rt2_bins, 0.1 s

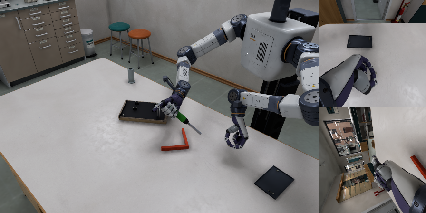R 663 116 238, 28 83 47, 77 9 -63, 0, tips 54 100 78, 22 34 62, 5 29 63, -11 30 68, -28 41 74. L 456 286 86, 66 4 -75, 45 -82 36, 0, tips 19 -40 106, 20 -52 108, 6 -45 62, -10 -43 56, -22 -42 51. Base. Camera 1034 867 856, -32 -74 -59, -92 39 0

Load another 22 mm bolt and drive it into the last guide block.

0 128 128 128 128 128 128 255 128 128 128 128 128 128 128 128 128 128 128 128 128 128 128 129 125 128 128 127 121 255 128 128 128 128 128 128 128 128 128 128 128 128 128 128 128 128 128 128
